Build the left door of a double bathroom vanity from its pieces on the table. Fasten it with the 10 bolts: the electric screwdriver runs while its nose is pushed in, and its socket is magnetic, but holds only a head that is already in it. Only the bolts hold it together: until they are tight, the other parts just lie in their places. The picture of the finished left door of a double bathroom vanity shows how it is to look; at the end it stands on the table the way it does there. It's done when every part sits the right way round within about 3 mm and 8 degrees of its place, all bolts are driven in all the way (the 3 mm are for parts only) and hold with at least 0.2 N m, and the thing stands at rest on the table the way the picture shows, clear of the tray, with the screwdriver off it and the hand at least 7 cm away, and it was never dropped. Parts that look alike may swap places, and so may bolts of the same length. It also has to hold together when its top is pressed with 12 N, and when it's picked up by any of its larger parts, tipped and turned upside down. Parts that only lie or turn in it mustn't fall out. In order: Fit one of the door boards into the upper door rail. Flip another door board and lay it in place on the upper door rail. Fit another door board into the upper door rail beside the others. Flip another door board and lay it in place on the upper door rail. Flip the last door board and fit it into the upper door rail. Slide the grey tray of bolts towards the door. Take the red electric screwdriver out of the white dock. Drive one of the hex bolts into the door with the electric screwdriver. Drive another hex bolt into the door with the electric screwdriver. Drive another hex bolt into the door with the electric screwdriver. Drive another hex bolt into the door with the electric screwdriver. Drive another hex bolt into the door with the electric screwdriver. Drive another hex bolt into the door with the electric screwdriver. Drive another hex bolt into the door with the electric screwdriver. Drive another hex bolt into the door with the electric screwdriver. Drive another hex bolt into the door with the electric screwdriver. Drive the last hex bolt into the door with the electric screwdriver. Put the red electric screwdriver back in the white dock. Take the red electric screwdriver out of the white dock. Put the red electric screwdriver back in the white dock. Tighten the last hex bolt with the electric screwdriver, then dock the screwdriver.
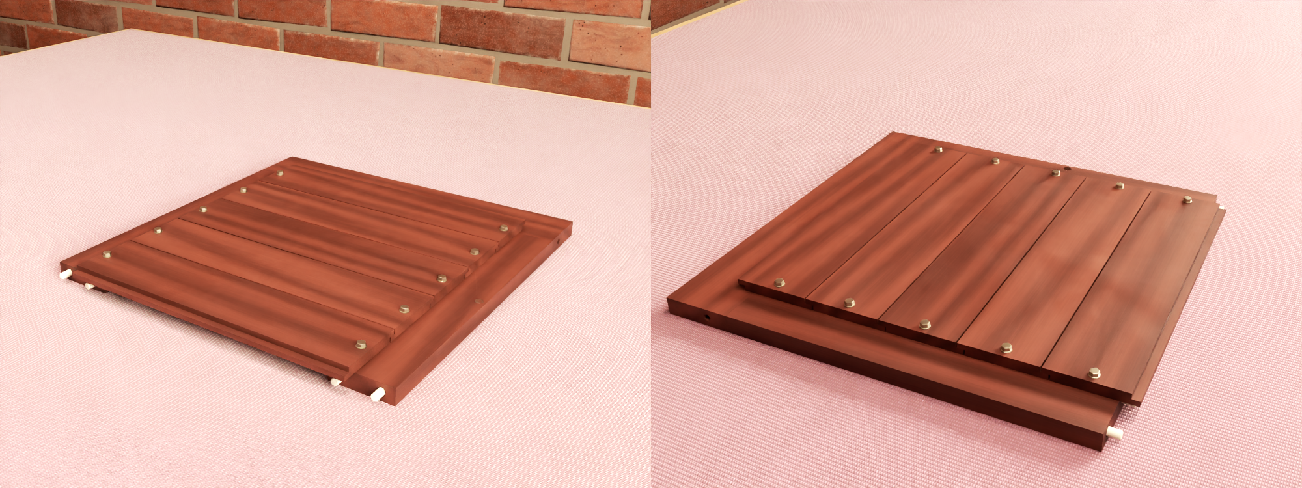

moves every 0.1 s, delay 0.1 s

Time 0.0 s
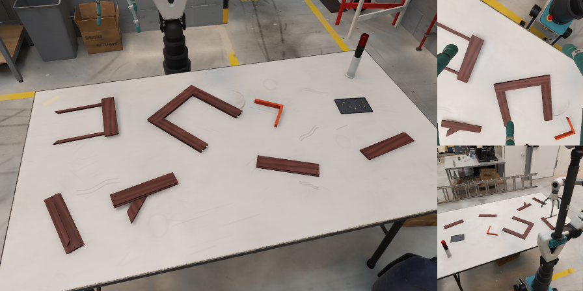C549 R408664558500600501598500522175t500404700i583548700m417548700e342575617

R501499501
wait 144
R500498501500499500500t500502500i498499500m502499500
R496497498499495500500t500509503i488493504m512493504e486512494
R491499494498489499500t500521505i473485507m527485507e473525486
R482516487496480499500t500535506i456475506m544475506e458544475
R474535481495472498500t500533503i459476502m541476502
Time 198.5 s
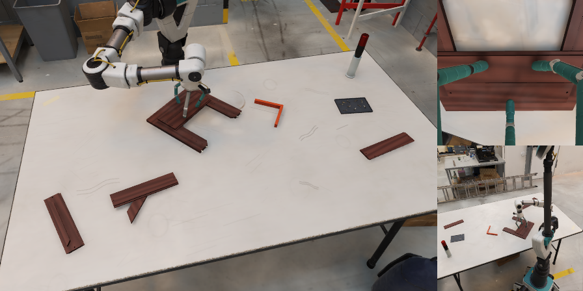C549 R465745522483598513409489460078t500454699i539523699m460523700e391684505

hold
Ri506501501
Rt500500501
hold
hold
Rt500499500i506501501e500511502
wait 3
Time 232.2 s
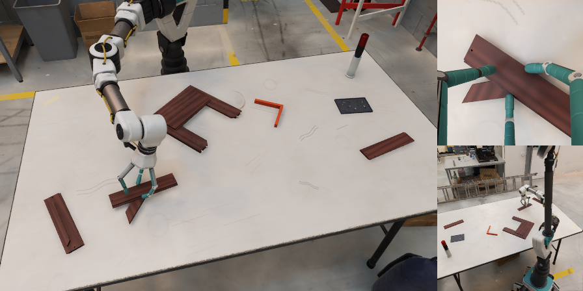C549 R427747416469594486584534543055t500468700i530516700m469517700e401668502

R501496502m509502499
R501491503i491504499
R501483503
R500475503i490500499m510499499
R500468502i490498498
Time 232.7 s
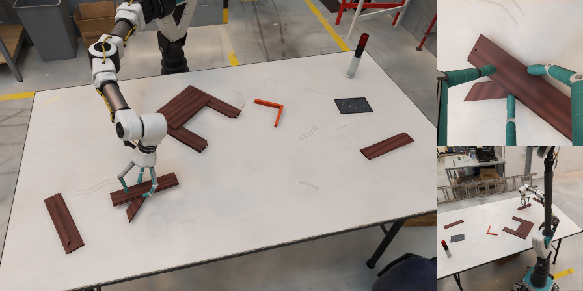C549 R427745416469594486584534543057t500468700i530521700m470520700e400667502

R500470502i490496498m511497498
R501479502i489495498
Ri489495498m511496498
R500495502i488495497m512496497
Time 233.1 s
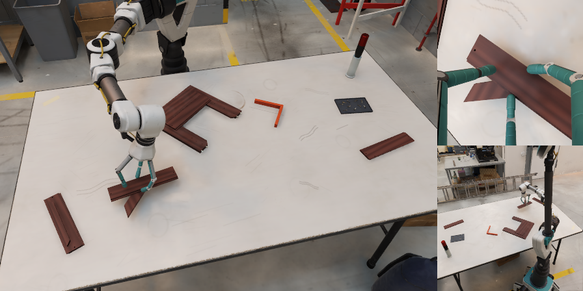C549 R428737416469594486584534543057t500468700i531519700m470519700e400663502

Ri488495497m512496497
Ri487496497m512496497
Ri487496497m513496497
Ri486497497
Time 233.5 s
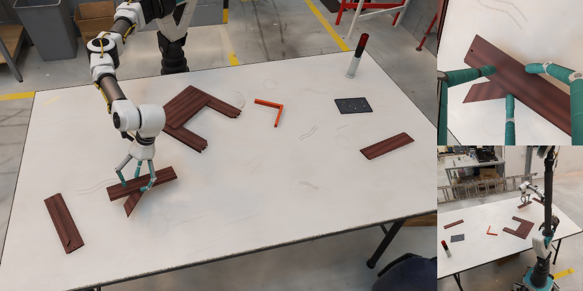C549 R428736416469594486584534543055t500468700i530517700m470517700e400663502

hold
Rm514497497
Ri485497497
Rm515496497
hold
Ri484497497m516496497
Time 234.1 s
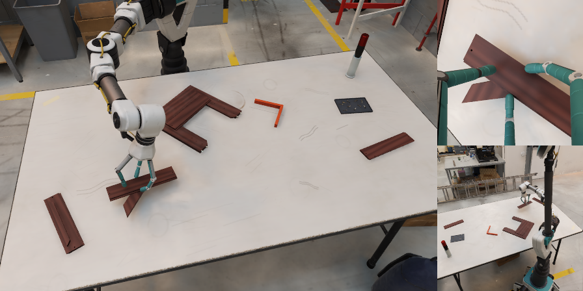C549 R427736416469594486584534543055t500468700i530516700m470516700e400663502

Rm516497496
Ri483497497m517497496
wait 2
Ri482497496m518497496
Ri481497496
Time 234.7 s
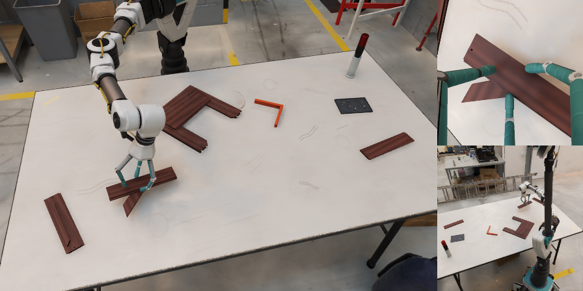C549 R427736416469594486584534543055t500468700i530516700m470516700e400663502

hold
Rm519497496
Ri480497496
hold
Ri479497496m520497496
hold
Ri478497496
Rm521497495
Ri478497495
Rm522497495
Ri477497495
hold
Ri476497494m523496495
Ri476496494
Rm524496494
Ri475496494
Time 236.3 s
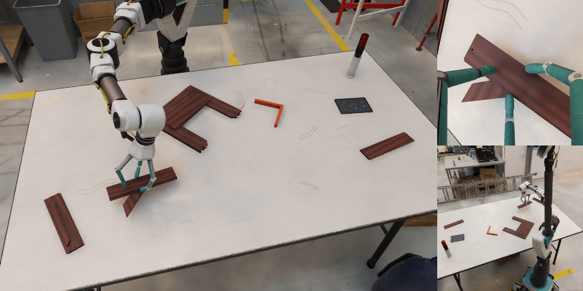C549 R427736416469594486584534543055t500468700i530517700m470516700e400663502

hold
Ri475496493m525497494
R501498503i474496493
R505498512500499500500m526496494
R511498523501497500500e490498501
R518497537501495500500i473496493m527496493
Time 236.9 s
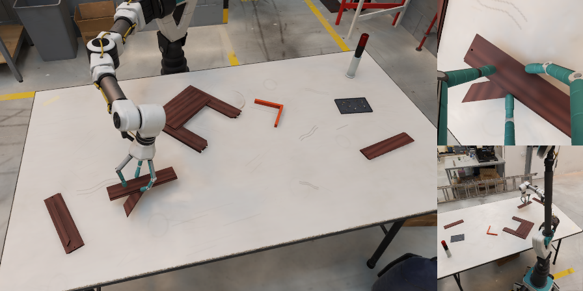C549 R428737416469594486584534543055t500468700i530517700m469516700e400663503

R523497546502494499500
R526498551502493499500
R526498553502493499500i472495492m528496493
R527498552502492499500
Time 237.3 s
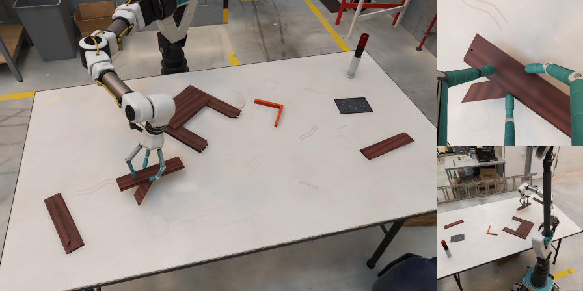C549 R436736430471594485580533549055t500468700i530517700m470516700e391662504

R527499552502492499500m529496493
R528498552502492499500i471495492
R527498553502493499500m529496492
R527498553502493500500m530496492e501498500
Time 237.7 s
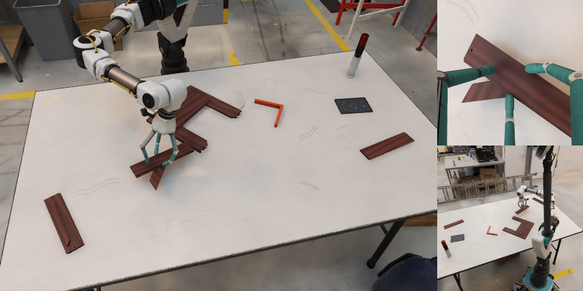C549 R444736444473595483577532556055t500468700i530517700m470517700e388662505

R528498552502493500500i470495492
R528498552502492500500
R527498553502492499500m531496492
R526498552502492499500i469495492
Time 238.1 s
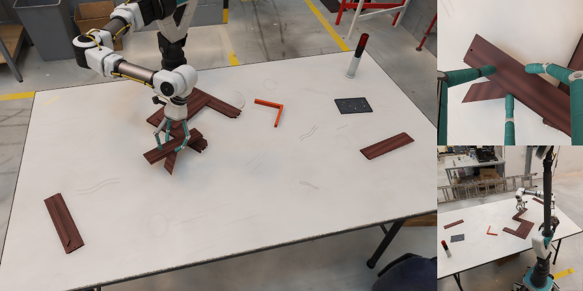C549 R454736460474595482572531562055t500468700i530517700m470517700e388661505

R526499552502493499500i469495491m532496491
R527499552502493499500e515497497
R528499553502492499500i468495491
R528498553501492500500m533495491
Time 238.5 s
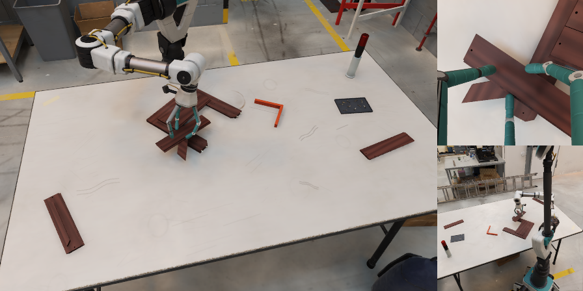C549 R463736477476595482566529569055t500468700i530517700m470517700e391661504

R527497553501492500500
R527498552501492500500i467495491
R527500550501493499500m534495491
R521506542501494499500m534495490
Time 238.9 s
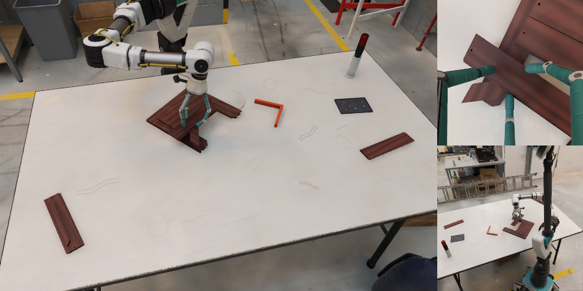C549 R472736493478596480560529575055t500468700i530517700m470517700e399660503

R515513531501496499500i466494490m535495490
R509513518501497500500
R504509509
Ri465494490m536495490
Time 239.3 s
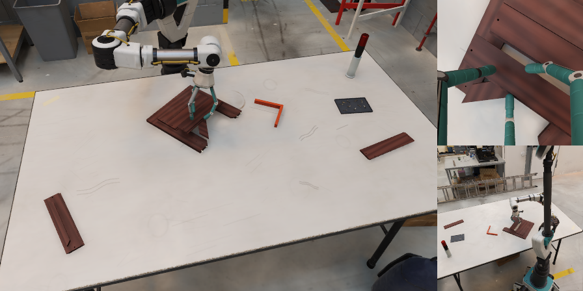C549 R479740504480596480556528578055t500468700i530517700m470517700e405661502

hold
hold
Ri464494489m537495489
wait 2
Ri463494489m538495489
hold
Rm538494488
Ri462494489m539494488
hold
Ri462494488
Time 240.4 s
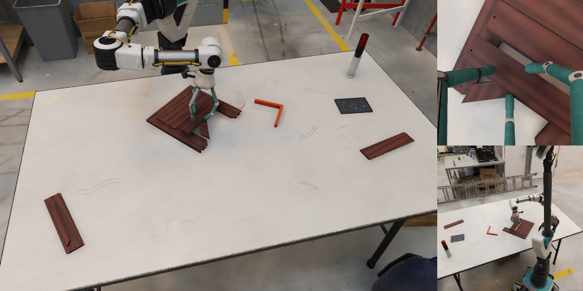C549 R479741504480596480555528579055t500468700i530517700m470517700e406661502

Ri461494488m540494488
hold
hold
hold
Ri460493488m541494488
hold
hold
Rm541494487
Ri459493487m542494487
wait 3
Ri458493487m543494487
R500504501502500499500
R499509501503499498500e492503501
R499512501503499498500
R499510501502499498500i457493487
R499508501m544494487
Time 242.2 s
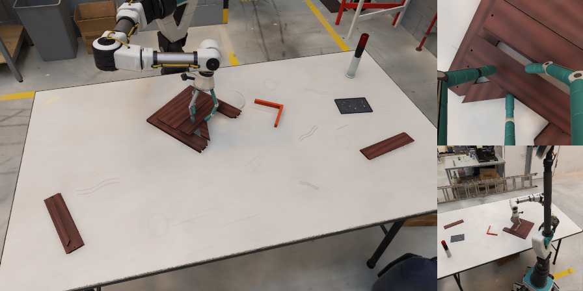C549 R479744505482597483555525580055t500468700i530517700m470517700e404662502

R499506500
R499503500
R498501499
Ri457494487
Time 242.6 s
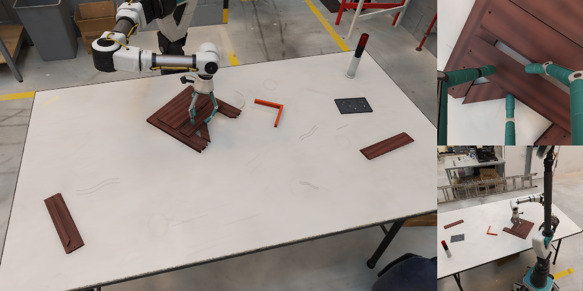C549 R479746504482597483555524580055t500468700i530517700m470518700e404663502

Rm544493486
Ri468495491m530495492
Ri513506505m489505504
Ri519507506m482506505
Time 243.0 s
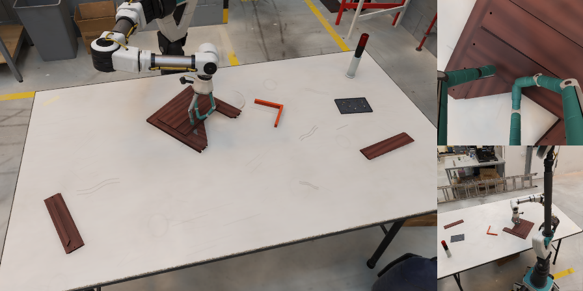C549 R478746504483597483555523580028t500468700i504513693m496515694e403663502

Ri520506505m481506505
Ri515502503m481500504
Ri513500502m490497501
Ri513499502m496497500
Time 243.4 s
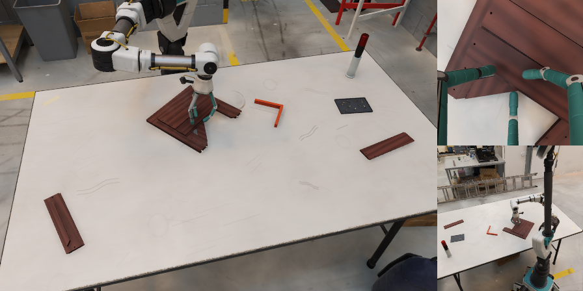C549 R478746504483597483555523580048t500468700i521518698m475520700e403663502

Ri512499502
R499500501
Rt500496500i510504501m497502500
R498500500i509505501
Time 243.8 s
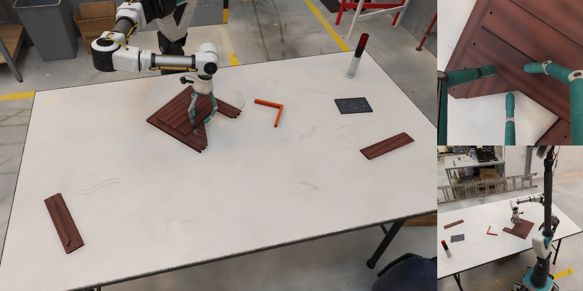C549 R478746504483597484555523580053t500468700i530515699m471517700e403663502

Rt500496500i509506501m497502500
R498500500t500496500i508507501m497502500
R498500500t500495500i509508501m496502500
Rt500495500i509509501m496502500
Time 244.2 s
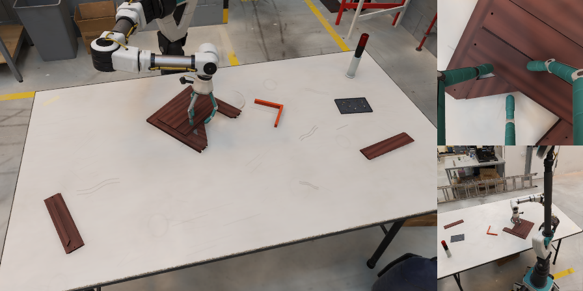C549 R478746503483597484555523580064t500462700i536517699m468519700e403663502

R499500500
Ri507507501
Rt500498500i508508501m497502500
R499501502i507508501
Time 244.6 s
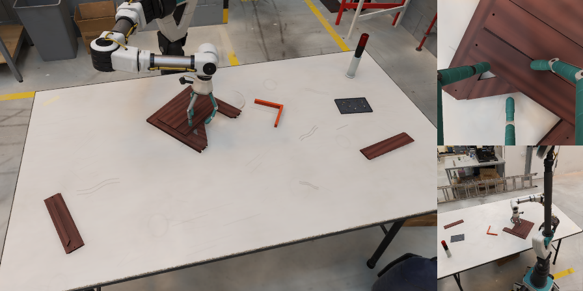C549 R478746503482597484555523580073t500458700i540521699m464521700e402663502

Rm498501500
Ri502504500
Ri499501500
Ri498500500
Ri497500501
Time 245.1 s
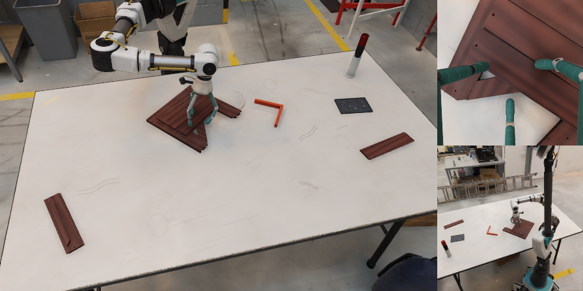C549 R478746503482597484555523580079t500456699i543525699m462522700e402663502

Ri497499501
Ri496498501
Ri497497500
hold
Ri497497500
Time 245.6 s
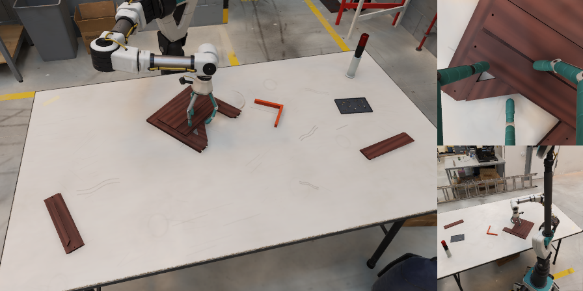C549 R478746503482597484555523580077t500456699i540524700m462522700e402663502

hold
Ri498499500
R501493501501498500500
R503486501502496500500t500498500i500501500m499501500
R508485502509489501500i501501500m498501500
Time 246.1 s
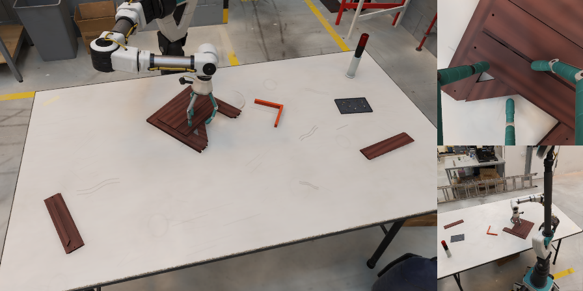C549 R478745503483597484554523581076t500456699i539522700m462522700e402663502

R514489505516481503500t500498500
R519495506523474503500
R522499506525470502500
R519502505523473500500
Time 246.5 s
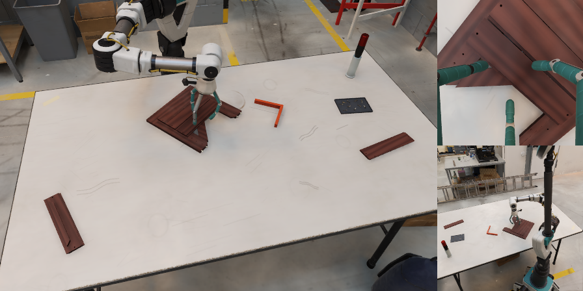C549 R482743505482598498536509593079t500454699i540523700m460523700e405663502

R515506505517479499500
R509506503511487499500
hold
hold
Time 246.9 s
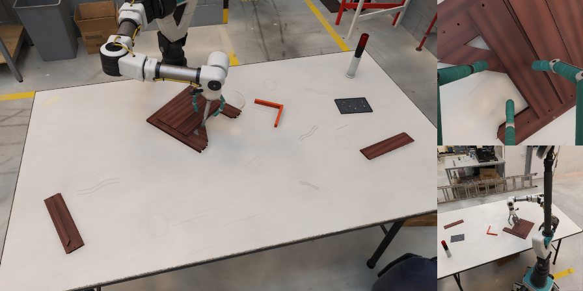C549 R487744507482597513514489598079t500454699i540523700m460523700e410667501

hold
hold
hold
hold
R500499502
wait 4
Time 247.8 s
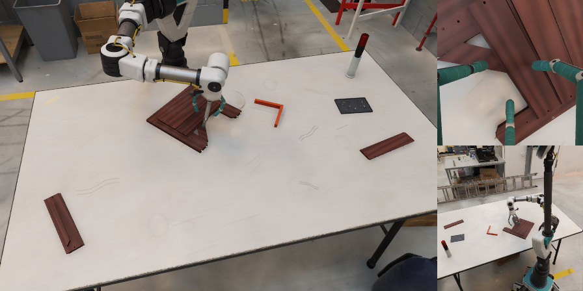C549 R487745507482597513513489599079t500454699i540523700m460523700e410667501

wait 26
R498500502
R493503506
R489505509499500501500
R488505510
R491503508
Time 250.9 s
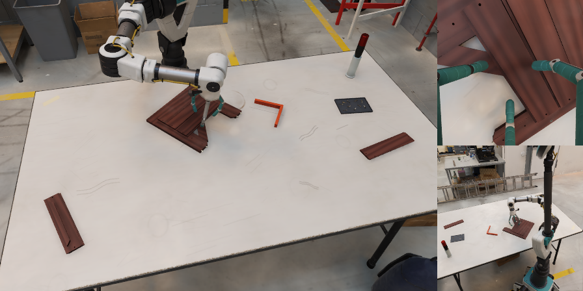C549 R485746509481597513513489599079t500454699i540523700m460523700e409668501

R494502507
R496500505
R497500505
R497499504
